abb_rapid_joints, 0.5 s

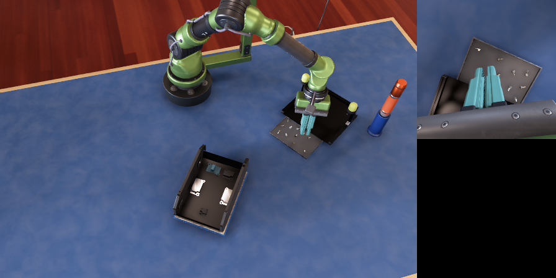R joints -21 37 41 104 -68 65 -86, 316 306 63, 25 -12 -96, -41 -91 1, 6. Camera 962 -178 1086, -55 15 -82, 26 97 0
MoveAbsJ [-20.7,37.2,40.6,103.8,-67.7,65.0,-86.0], vmax, fine, tool0;
g_MoveTo 6.1;

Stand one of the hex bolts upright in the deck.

MoveAbsJ [-35.6,42.7,29.3,90.5,-67.3,92.3,-54.6], vmax, fine, tool0;
g_MoveTo 3.8;
